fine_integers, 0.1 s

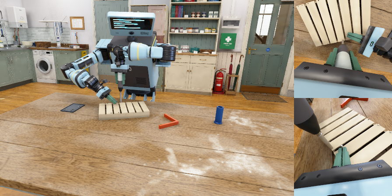R 456 -13 55, -1 79 -61, 100 1 0, 2. L 418 16 185, -1 0 -100, 1 -100 0, 35. Base. Camera 1623 489 491, -93 -22 -31, -24 97 2
45575,-1261,5454,-16640,-16831,-8155,175,41841,1556,18497,31374,138,-129,3534,0,0,0

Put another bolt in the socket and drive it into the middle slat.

45607,-1258,5151,-16667,-16857,-8099,6,41899,1598,18230,31402,142,-157,2535,10,9,0
